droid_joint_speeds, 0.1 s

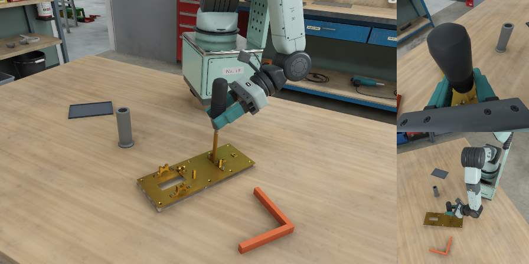R joints -82 52 16 118 -85 71 -13, 151 380 157, 85 2 -53, 3 -100 2, 41. Camera 400 960 506, -28 -80 -53, -95 31 4

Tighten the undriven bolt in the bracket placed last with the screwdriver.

[0.01, 0.01, -0.01, -0.01, -0.01, -0.01, 0.00, 0.99]
